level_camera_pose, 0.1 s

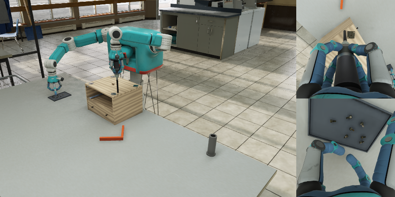R -718 784 1801, 0 100 0, -92 0 -38, 9, tips 0 -11 111, 93 0 111, 0 11 112, -95 0 110. L -181 481 1384, -2 100 -1, -57 -2 -82, 22, tips 0 16 122, 17 0 122, 0 -20 122, -19 0 122. Base. Camera 1588, 0 43 90, 100 0 0
R320696700500600500408500462009t500500500i500500500m500500500r500500500 L455620596498600499443498418022t500500500i500500500m500500500r500500500 B500500500

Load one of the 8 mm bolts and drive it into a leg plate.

Ri504500496r498500499 L454620596498600499443498418007t500475482i465503473m498533477r537503471
